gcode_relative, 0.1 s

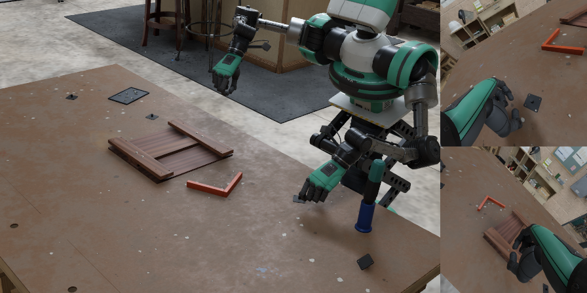R 588 -171 936, -1 1 -100, 97 25 0, 0, tips 18 36 106, 19 58 108, 6 43 74, -10 40 66, -21 39 59. L 653 285 784, 1 -21 -98, -100 -1 0, 10, tips 18 -29 106, 18 -65 108, 7 -43 74, -10 -40 66, -21 -39 60. Base. Camera 1842 1188 1714, -59 -66 -47, -76 65 5

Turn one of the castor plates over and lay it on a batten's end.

T2 G91 G1 X-0.2 Y-7.1 Z-1.0 A0.0 B0.0 C0.0 S9.7
